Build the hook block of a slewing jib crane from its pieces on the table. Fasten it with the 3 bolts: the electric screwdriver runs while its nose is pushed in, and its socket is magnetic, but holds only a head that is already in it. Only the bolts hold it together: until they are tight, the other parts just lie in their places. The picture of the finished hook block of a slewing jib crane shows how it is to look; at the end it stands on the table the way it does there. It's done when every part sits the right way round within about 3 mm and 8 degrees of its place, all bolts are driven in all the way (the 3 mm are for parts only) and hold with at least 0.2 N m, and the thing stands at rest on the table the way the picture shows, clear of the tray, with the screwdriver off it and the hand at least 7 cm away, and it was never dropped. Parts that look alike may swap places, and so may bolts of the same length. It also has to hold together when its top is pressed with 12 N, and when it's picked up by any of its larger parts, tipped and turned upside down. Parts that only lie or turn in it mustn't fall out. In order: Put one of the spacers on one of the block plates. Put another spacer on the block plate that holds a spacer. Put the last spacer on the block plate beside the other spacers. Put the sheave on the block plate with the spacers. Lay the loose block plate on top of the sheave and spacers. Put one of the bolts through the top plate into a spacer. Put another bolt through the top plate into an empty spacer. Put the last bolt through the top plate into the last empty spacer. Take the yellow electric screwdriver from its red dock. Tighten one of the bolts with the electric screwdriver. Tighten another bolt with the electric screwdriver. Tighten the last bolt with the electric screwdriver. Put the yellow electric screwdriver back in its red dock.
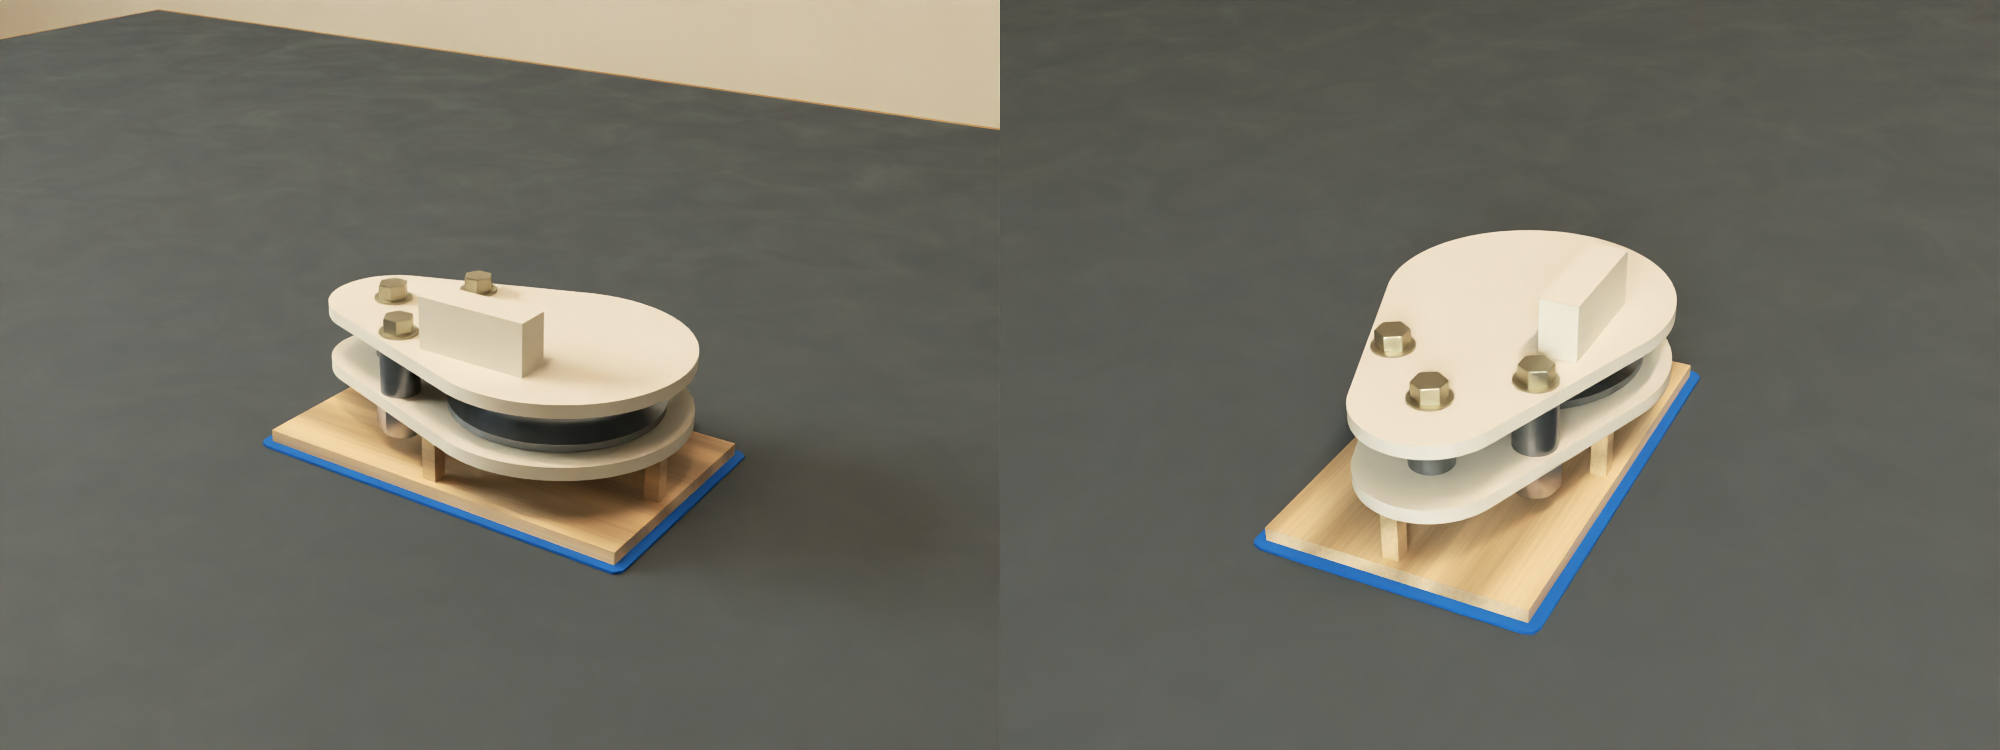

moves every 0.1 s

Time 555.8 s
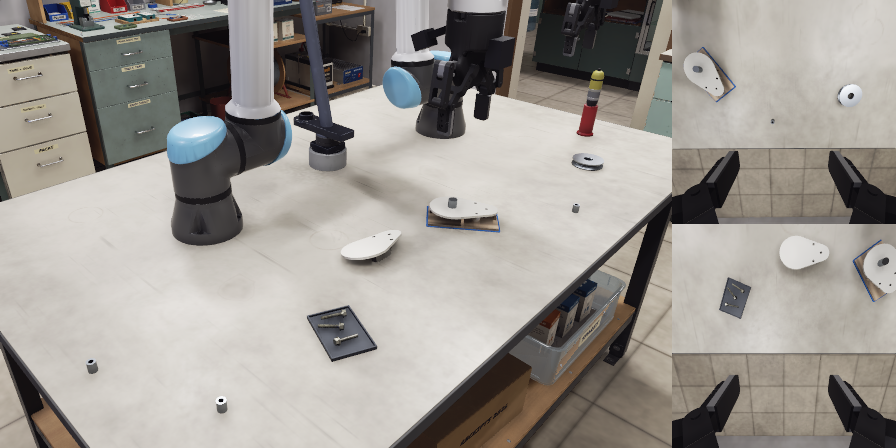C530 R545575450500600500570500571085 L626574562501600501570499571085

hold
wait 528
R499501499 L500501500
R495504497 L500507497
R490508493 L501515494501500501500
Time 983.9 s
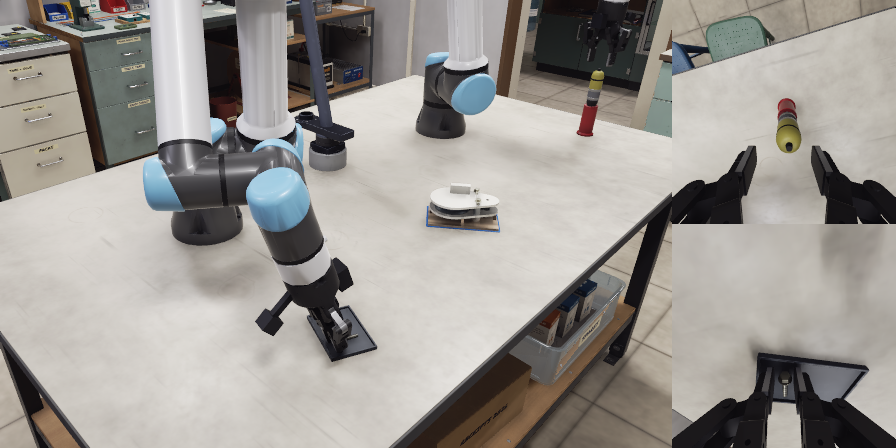C530 R499654426526595516447500585020 L685604666500600500550500414056

R500500500
hold
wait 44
R500500500500500500490
R500500500500500500490
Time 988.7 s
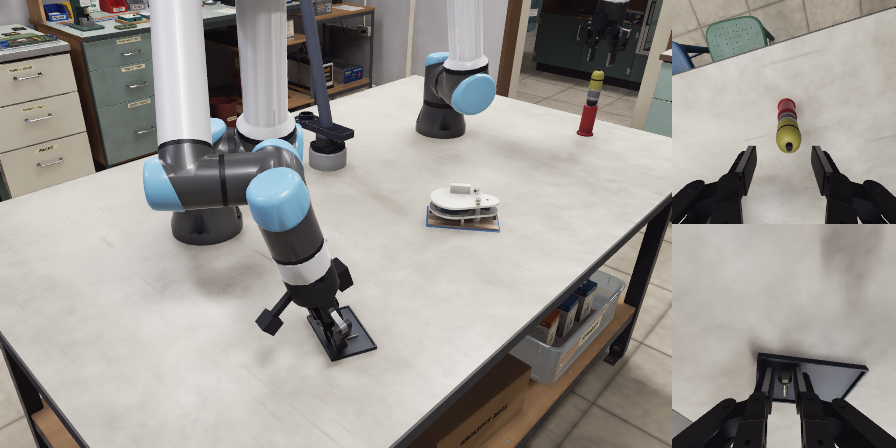C530 R499654426526595516447500585019 L685604665500600500550500414056

R499500500500500500481
hold
R500498501
R502491502
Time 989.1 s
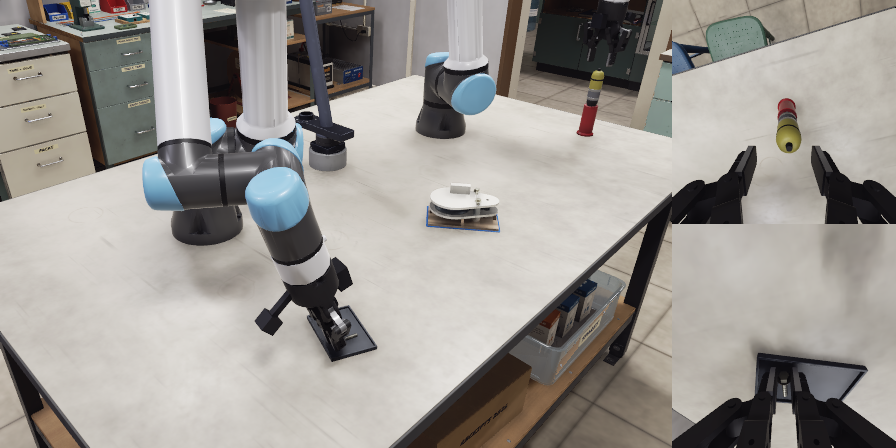C530 R499653426526595516447500585013 L685604665500600500550500414056

R506484506
R513481517499500501500
R520481527498500504500
R525485532495500507500
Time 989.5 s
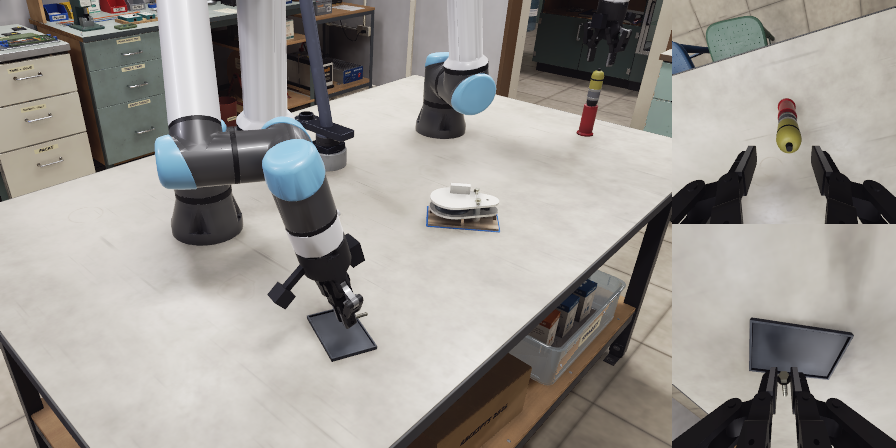C530 R505646433524596514447500585013 L685604666500600500550501414056

R528490534494500510500
R529492535493501512500
R528493534492501513500
R528492535491501514500
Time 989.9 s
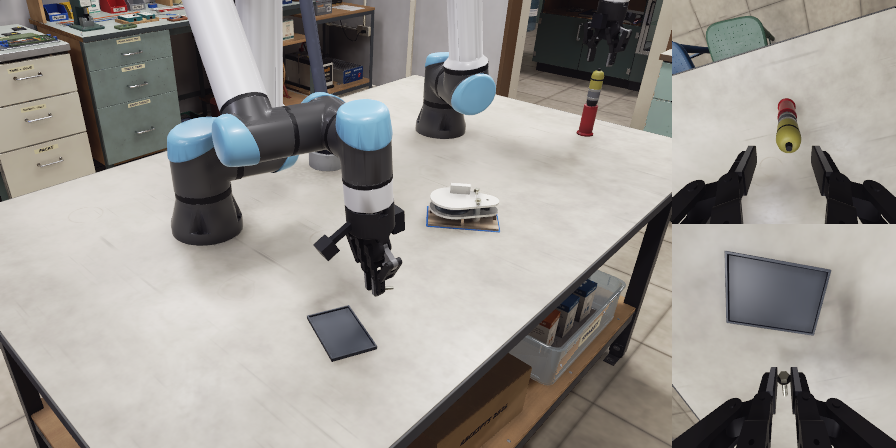C530 R515642446509599505448500585013 L685604665500600500550501414056

R528493536492501514500
R528493535492500513500
R528493535492500513500
R528494536492501514500
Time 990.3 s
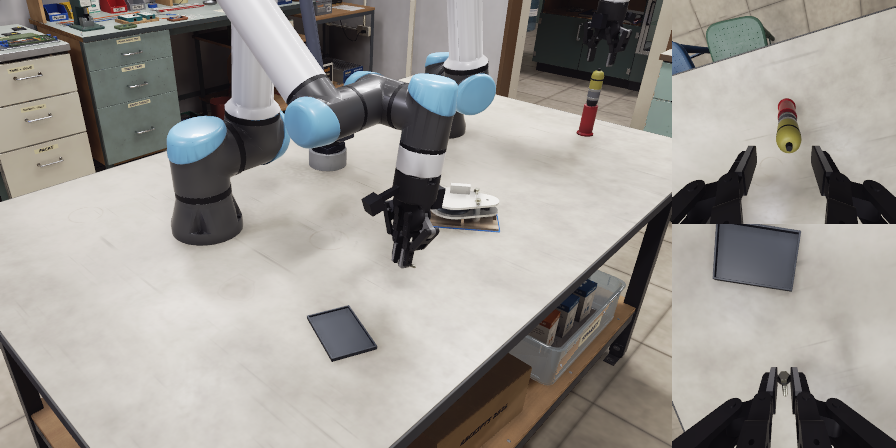C530 R529639464486598490449501586013 L685604666500600501550501414056

R527494536492501514500
R527493535492501514500
R527492535492501514500
R526493535493501514500
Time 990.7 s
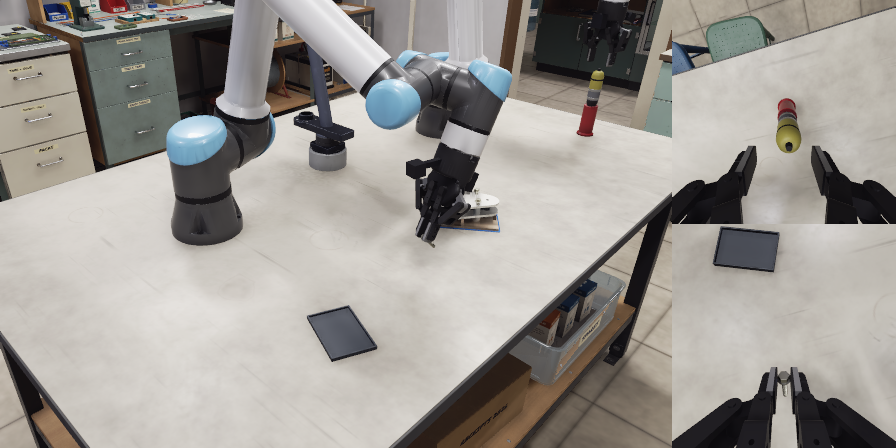C530 R541635479465591478450502586013 L685604665500600501550501414056

R528493535493501514500
R528493534493502515500
R528493533493502515500
R528493533492502515500
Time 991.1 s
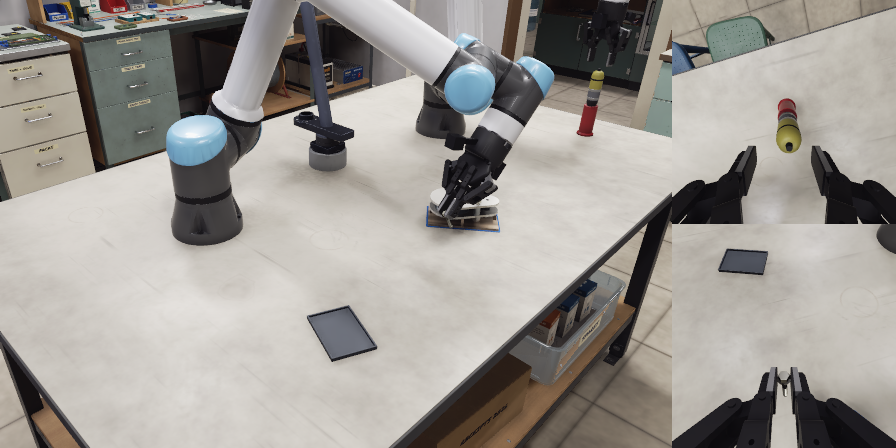C530 R554632495447578468451502587013 L685604665500600501550501414056

R527493532492502515500
R529492533493501515500
R530492535493502515500
R529493536492502516500
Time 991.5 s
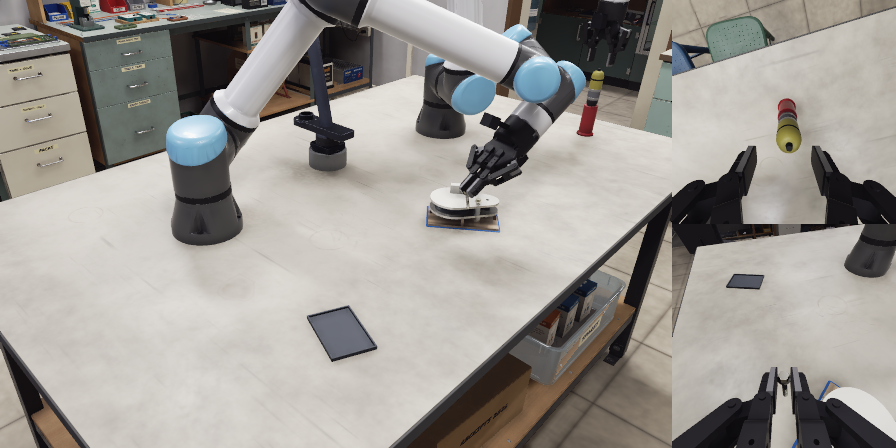C530 R567628510432562461452503588013 L685604665500600501550501414056

R528494536493502515500
R528495536494502513500
R525498532496502510500
R521505527
